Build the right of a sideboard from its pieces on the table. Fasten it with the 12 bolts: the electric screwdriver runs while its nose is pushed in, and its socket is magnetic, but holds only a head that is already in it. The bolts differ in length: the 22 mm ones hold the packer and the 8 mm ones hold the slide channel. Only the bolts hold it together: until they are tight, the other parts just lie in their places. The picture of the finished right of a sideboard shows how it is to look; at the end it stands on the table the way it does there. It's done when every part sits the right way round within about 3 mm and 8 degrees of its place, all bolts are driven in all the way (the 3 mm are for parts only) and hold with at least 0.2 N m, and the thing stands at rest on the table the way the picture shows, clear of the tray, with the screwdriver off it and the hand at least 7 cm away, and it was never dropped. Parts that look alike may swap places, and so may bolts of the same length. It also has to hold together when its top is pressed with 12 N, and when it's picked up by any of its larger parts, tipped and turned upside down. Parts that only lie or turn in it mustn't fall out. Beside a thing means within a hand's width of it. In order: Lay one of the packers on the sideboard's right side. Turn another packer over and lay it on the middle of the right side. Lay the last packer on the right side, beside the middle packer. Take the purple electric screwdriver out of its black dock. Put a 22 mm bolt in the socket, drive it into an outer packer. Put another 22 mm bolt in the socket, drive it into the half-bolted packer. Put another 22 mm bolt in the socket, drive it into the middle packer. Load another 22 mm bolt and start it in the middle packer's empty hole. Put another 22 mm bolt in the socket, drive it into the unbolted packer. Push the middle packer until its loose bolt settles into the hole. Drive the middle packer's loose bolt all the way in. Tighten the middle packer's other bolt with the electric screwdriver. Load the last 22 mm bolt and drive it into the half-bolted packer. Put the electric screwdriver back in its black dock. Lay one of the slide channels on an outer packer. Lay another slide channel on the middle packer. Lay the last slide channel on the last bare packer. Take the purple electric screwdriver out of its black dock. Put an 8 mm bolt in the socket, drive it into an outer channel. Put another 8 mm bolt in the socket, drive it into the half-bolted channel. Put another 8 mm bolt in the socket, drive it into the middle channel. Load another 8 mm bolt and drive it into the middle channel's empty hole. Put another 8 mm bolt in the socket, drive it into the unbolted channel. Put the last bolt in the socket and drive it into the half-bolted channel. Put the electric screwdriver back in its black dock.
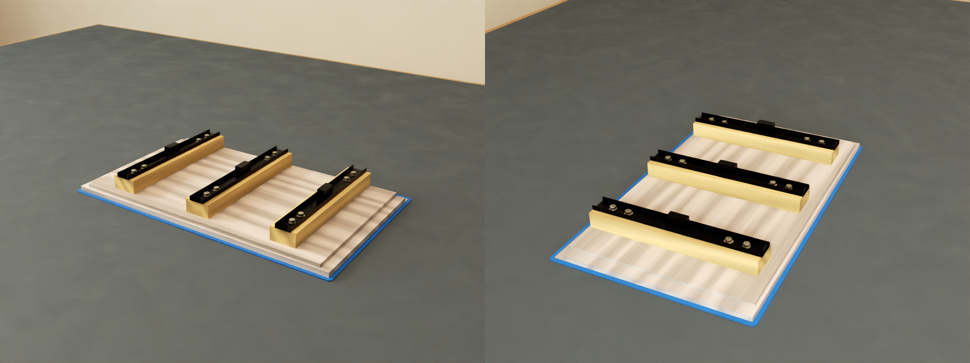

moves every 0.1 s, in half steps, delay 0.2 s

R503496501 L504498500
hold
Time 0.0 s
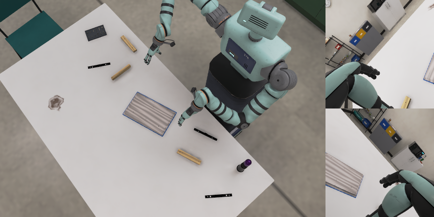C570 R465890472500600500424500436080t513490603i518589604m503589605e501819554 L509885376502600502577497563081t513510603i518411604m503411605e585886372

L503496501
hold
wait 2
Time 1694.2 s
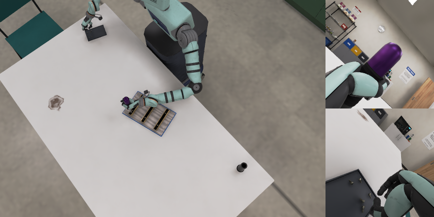C570 R334969582494600497418494444001t515529590i515549592m506537562e383883650 L411929421412486545543514589000t530448587i516471566m505474563e528938447

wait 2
L502496503m500489483
hold
L503496505
L504496507
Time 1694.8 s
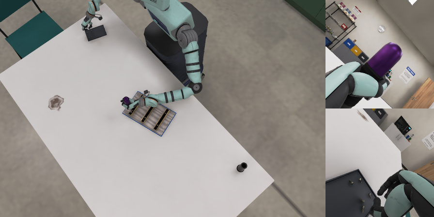C570 R334969582494600497418494444001t515529590i515549592m506537562e383883650 L411929421412486545543514589000t530448587i516471566m505474563e528938447

hold
L502498503
L501498502
L500498500
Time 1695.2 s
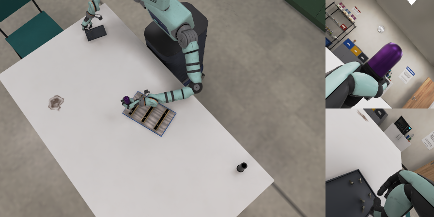C570 R334969582494600497418494444001t515529590i515549592m506537562e383883650 L411929422412487545543515589000t530448587i516471566m504474563e529938447

L499500498
L502502499
L503502501
hold
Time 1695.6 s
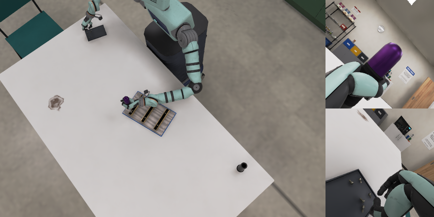C570 R334969582494600497418494444001t515529590i515549592m506537562e383883650 L411930421412487545543514589000t530448587i516471566m505474563e528938447

Lt499489493
hold
hold
hold
hold
hold
Lt498489493
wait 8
L503492501505498502500
L502486499
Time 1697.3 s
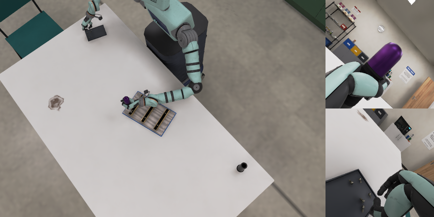C570 R334969582494600497418494444001t515529590i515549592m506537562e383883650 L411930422412487545543514589000t530448587i516471566m505474563e528938447

L502486499
L502488499
hold
Lm500488484
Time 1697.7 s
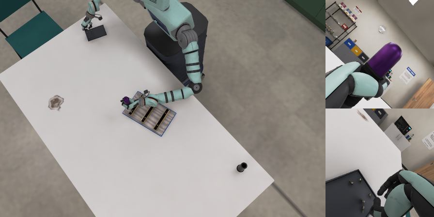C570 R334969581494600497418494444001t515529590i515549592m506537562e383883650 L411928421412485544543513589000t530448587i516471566m505474563e528938448

hold
hold
Lt497489493
hold
hold
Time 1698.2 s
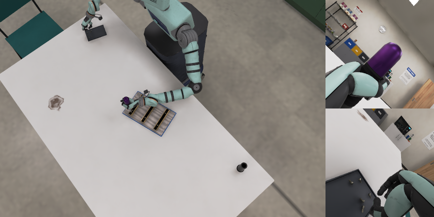C570 R334969582494600497418494444001t515529590i515549592m506537562e383883650 L411928421411485544542512590000t530448587i516471566m504474564e528939448

hold
hold
Lt498489493m500489483
hold
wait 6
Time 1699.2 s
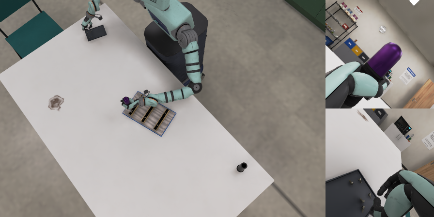C570 R334969582494600497418494444001t515529590i515549592m506537562e383883650 L411928421411485544542512590000t530448587i516471566m504474564e528939448

Li500492476
Lm501489483
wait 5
Li501492476
Lt499489493
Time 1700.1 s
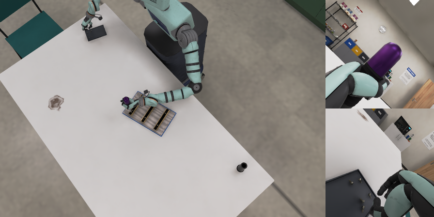C570 R334969582494600497418494444001t515529590i515549592m506537562e383883650 L411928421411485544542512590000t530448587i516471566m505474564e528939448

Lm500489482
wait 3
Lt498489493
hold
hold
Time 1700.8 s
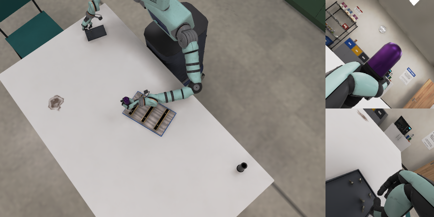C570 R334969582494600497418494444001t515529590i515549592m506537562e383883650 L411928421411485544542512590000t530448587i516471566m505474563e528939448

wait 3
L503496501
L505496497
Lm499489483
L502498499
L501502502
L501506502
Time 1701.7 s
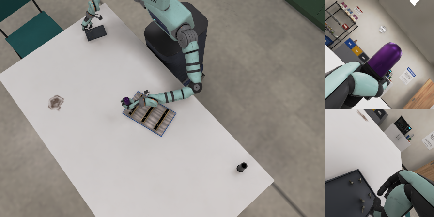C570 R334969582494600497418494444001t515529590i515549592m506537562e383883650 L411928420412485544543512590000t530448587i516471566m504474563e528938447

L503494501t497489493m500489483
hold
hold
hold
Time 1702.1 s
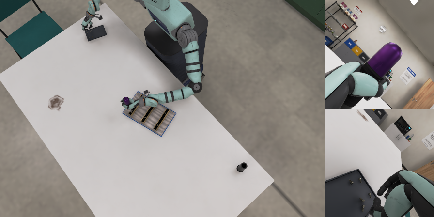C570 R334969582494600497418494444001t515529590i515549592m506537562e383883650 L411928420411486544543512590000t530448587i516471566m504474563e528938447

hold
hold
L501496502t498489493m501489483
hold
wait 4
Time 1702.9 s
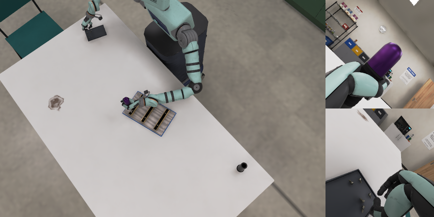C570 R334969582494600497418494444001t515529590i515549592m506537562e383883650 L411928420411485544543512590000t530448587i516471566m505474563e528938447

hold
hold
Lm500489483
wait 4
L500496500
L497496499
L497496499
L499496498
L500496500t499489493
L501496502
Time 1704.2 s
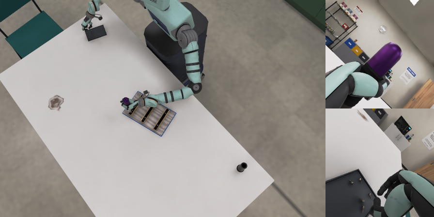C570 R334969581494600497418494444001t515529590i515549592m506537562e383883650 L410928420411485544543512590000t530448587i516471566m505474563e528937447

L504496502
L505498504
L503500505t498489493
L502500503i500492476
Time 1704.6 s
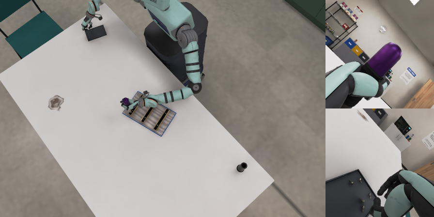C570 R334969582494600497418494444001t515529590i515549592m506537562e383883650 L410929419411485544542512590000t531448587i516471566m505474563e528937447

hold
hold
hold
hold
hold
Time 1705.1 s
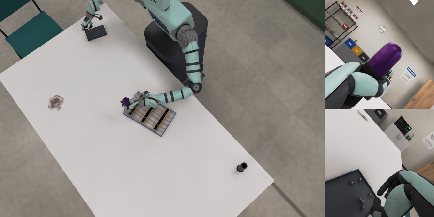C570 R334969582494600497418494444001t515529590i515549592m506537562e383883650 L410929420411485544543512590000t530448587i516471566m505474563e528938447

hold
hold
hold
Li501492476
hold
hold
Lt497489493
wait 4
L503492501m499489483
L501484502t498489493
L504478502
hold
L505492502m500489483
hold
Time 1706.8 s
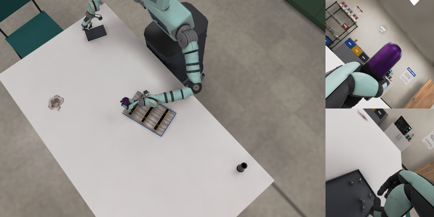C570 R334969581494600497418494444001t515529590i515549592m506537562e383883650 L410927420411485544542512590000t530448587i516471566m504474563e528938447

hold
Lm501489483
hold
hold
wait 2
